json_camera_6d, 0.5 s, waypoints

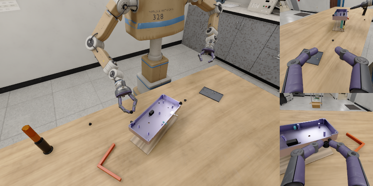R -48 89 723, 39 82 -41, -91 29 -29, 11, tips 0 -15 146, 0 13 146. L 488 -244 1032, -41 81 -42, -90 -28 33, 39, tips 0 28 146, 0 -28 147. Base. Camera 717, -2 -74 -68
{"right": {"position": [-0.048, 0.089, 0.723], "rotation": [0.125, -0.490, -0.863, -0.912, 0.286, -0.294], "gripper": 0.011, "thumb": [0.000, -0.015, 0.146], "index": [0.000, 0.013, 0.146]}, "left": {"position": [0.488, -0.244, 1.032], "rotation": [-0.151, -0.509, -0.848, -0.902, -0.281, 0.329], "gripper": 0.039, "thumb": [0.000, 0.028, 0.146], "index": [0.000, -0.028, 0.147]}, "base": [0.000, 0.000, 0.000]}

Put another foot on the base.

{"right": {"position": [-0.052, 0.129, 0.659], "rotation": [0.039, -0.497, -0.867, -0.984, 0.133, -0.120], "gripper": 0.009, "thumb": [0.000, -0.013, 0.145], "index": [0.000, 0.012, 0.146]}, "left": {"position": [0.489, -0.244, 1.032], "rotation": [-0.150, -0.509, -0.847, -0.901, -0.281, 0.329], "gripper": 0.039, "thumb": [0.000, 0.028, 0.146], "index": [0.000, -0.027, 0.147]}, "base": [0.000, 0.000, 0.000]}
